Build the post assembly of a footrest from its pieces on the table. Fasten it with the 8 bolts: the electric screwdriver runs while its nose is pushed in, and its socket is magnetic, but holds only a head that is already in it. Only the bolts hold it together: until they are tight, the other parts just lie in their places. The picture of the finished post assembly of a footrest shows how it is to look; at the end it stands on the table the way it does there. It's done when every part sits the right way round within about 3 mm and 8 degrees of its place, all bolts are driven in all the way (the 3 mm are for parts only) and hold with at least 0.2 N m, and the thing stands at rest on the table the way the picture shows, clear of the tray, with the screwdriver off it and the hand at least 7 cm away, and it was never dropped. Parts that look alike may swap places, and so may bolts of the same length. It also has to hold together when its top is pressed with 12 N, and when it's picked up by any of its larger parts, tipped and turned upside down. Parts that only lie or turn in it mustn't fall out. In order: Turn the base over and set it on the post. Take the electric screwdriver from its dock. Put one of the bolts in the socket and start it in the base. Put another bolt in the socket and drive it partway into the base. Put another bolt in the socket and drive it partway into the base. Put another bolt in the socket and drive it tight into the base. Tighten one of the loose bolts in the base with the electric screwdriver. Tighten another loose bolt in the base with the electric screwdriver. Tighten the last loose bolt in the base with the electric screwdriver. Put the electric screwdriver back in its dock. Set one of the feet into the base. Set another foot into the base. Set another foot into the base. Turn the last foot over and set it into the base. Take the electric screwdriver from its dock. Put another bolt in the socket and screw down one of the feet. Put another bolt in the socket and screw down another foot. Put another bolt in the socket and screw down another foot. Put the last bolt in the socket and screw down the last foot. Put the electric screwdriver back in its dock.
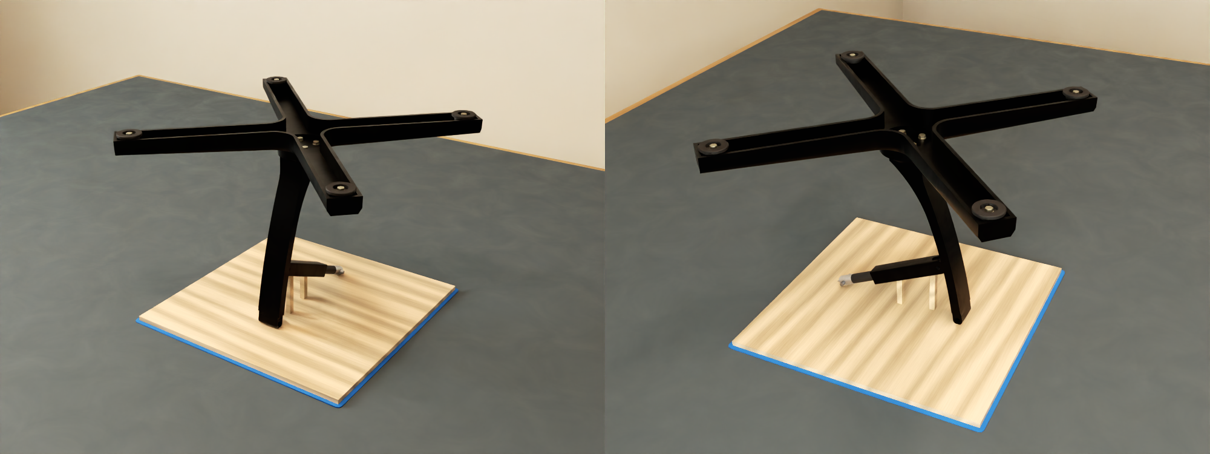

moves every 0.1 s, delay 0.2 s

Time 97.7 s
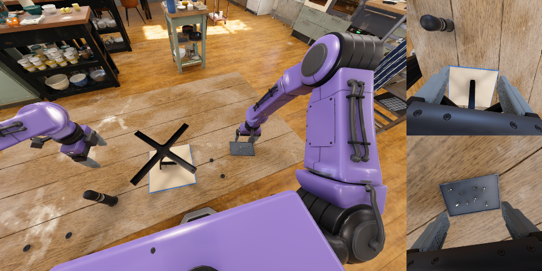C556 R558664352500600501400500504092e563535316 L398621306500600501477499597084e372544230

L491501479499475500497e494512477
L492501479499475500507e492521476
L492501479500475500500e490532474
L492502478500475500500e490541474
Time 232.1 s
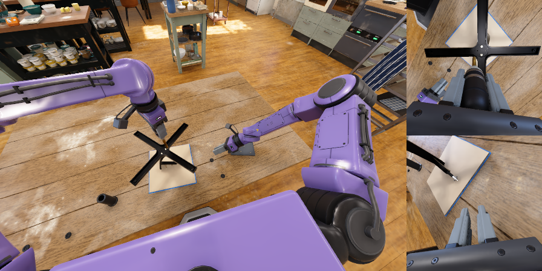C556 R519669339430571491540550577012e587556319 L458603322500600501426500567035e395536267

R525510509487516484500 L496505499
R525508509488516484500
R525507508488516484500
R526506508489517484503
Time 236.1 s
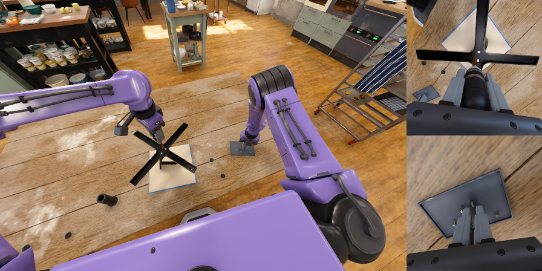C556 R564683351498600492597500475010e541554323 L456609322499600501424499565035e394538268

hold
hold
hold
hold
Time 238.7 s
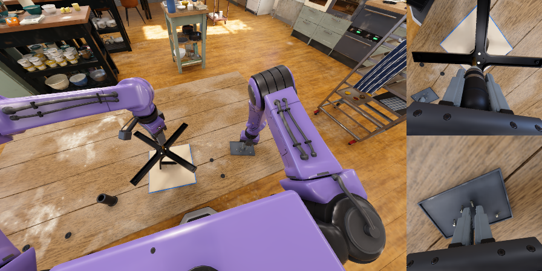C556 R564683351498600493597500475010e541554323 L456613322499600501424499565035e394540269

hold
hold
L500502500
L500503500
L500504500
L500505501
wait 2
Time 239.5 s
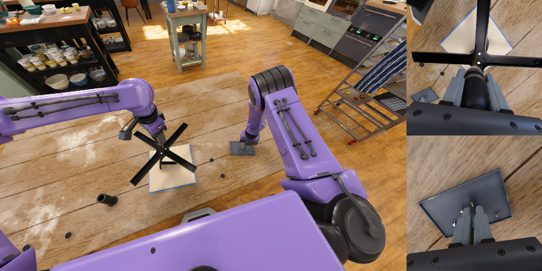C556 R564683351498600493597500475010e541554323 L456613322499600501424499565035e394540269

hold
hold
hold
hold
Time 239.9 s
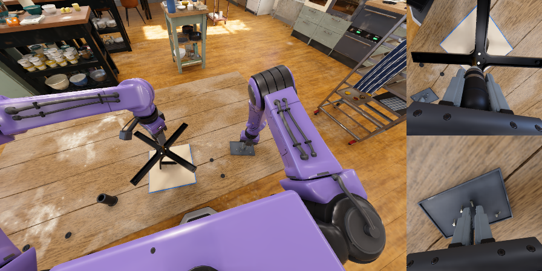C556 R564683351498600493597500475010e541554323 L456613322499600500424499565035e394540269

hold
hold
hold
hold
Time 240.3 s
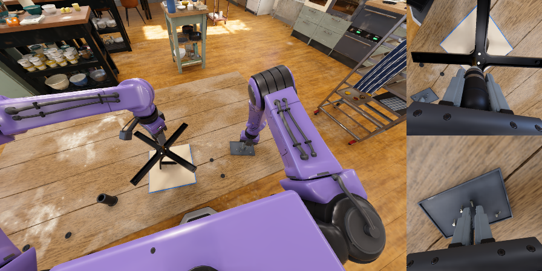C556 R564683351498600493597500475010e541554323 L456614322499600500424499565035e394540269

hold
hold
hold
hold
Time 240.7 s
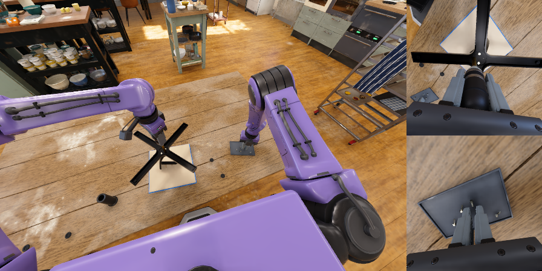C556 R564683351498600493597500475010e541554323 L456614322499600500424499565035e394540269

hold
L500502500
hold
hold
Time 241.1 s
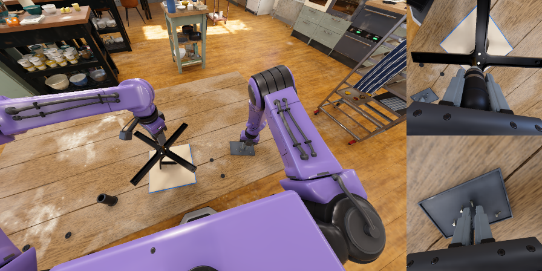C556 R564683351498600493597500475010e541554323 L456614322499600500424499565035e394540269

hold
hold
hold
hold
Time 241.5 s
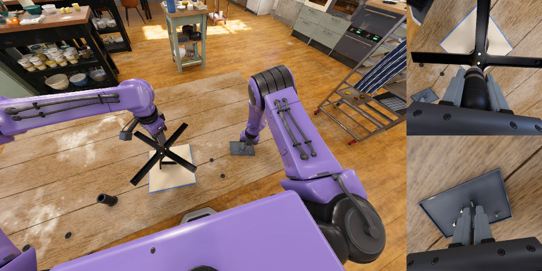C556 R564683351498600493597500475010e541554323 L456614322499600501424499565035e394540269

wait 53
R500501501
R499503501
R499505501
R499507501
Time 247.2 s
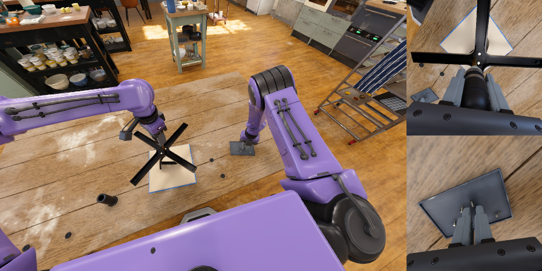C556 R564683351498600493597500475010e541554323 L456614322499600501424499565035e394540269

R500507501
R500506501
R500505501
R500505500
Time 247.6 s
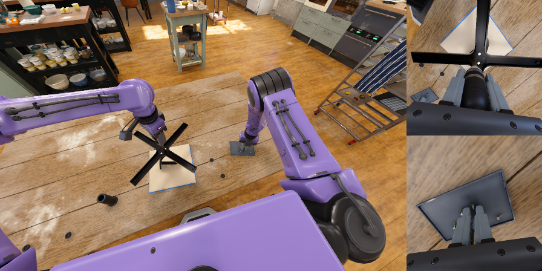C556 R563685352498600492597500475010e542556323 L456614322499600501424499565035e394540269

R500505500
R500500500 L500499500
hold
hold
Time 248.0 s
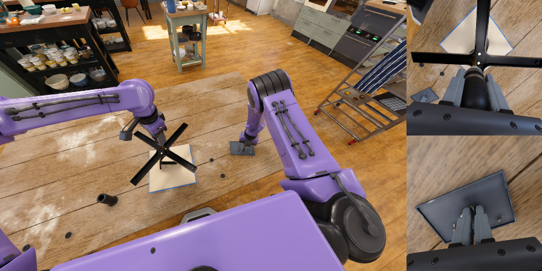C556 R564686352498600493597500475010e542557324 L456613322499600501424499565035e394540269

hold
hold
hold
hold
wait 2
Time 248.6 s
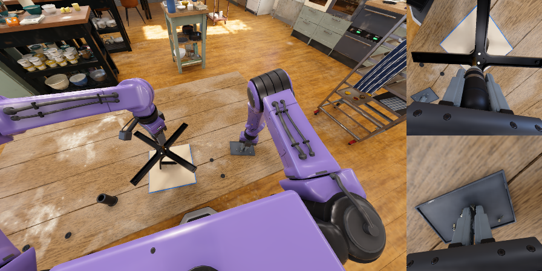C556 R563686352498600492597500475010e542557323 L456613322499600501424499565035e394540269

hold
hold
R500501500500500500490
hold
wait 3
